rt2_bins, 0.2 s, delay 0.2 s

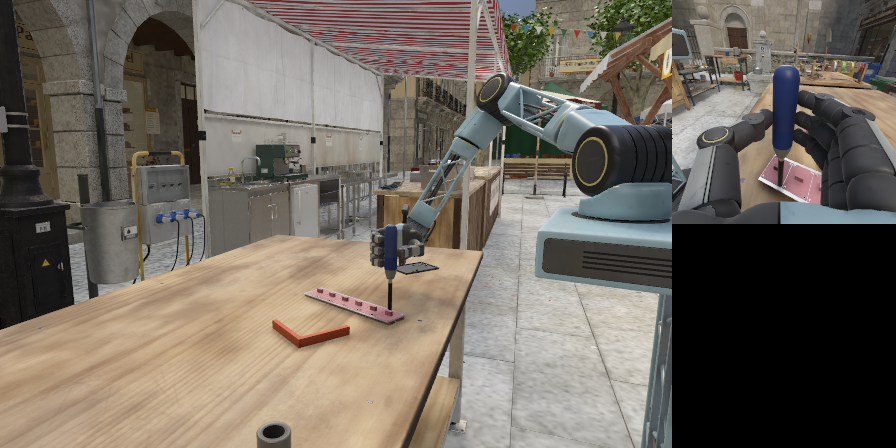R 533 -1 924, -19 98 0, 98 19 0, 25, tips 0 -25 175, 30 23 178, 0 23 178, -30 23 178. Base. Camera 82 1012 1177, 51 -84 -16, -86 -52 0

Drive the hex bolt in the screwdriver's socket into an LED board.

0 128 128 127 128 128 128 238 128 128 128 128 128 128 128 128 128 128 128 128 128 128 128
